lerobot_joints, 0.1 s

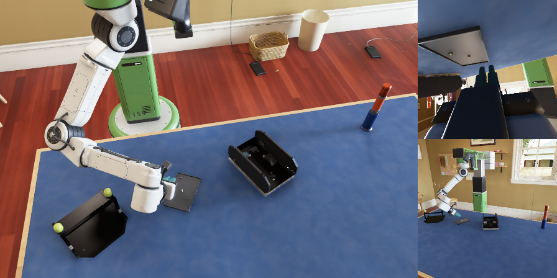R joints 57 49 -102 110 96 -99 88, 613 96 817, -66 34 -67, -47 -89 0, 8. Torso joints 463. Base. Camera 1301 102 1819, -65 13 -75, 19 98 0
{"j1.pos": 57.5, "j2.pos": 48.9, "j3.pos": -101.5, "j4.pos": 109.8, "j5.pos": 95.6, "j6.pos": -98.6, "j7.pos": 88.5, "grip.pos": 9, "t1.pos": 462.7, "forward.pos": 0.0, "left.pos": 0.0, "turn_left.pos": 0.0}

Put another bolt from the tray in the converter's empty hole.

{"j1.pos": 53.2, "j2.pos": 49.3, "j3.pos": -100.5, "j4.pos": 97.5, "j5.pos": 106.4, "j6.pos": -99.6, "j7.pos": 80.6, "grip.pos": 10, "t1.pos": 463.3, "forward.pos": 0.0, "left.pos": 0.0, "turn_left.pos": 0.0}
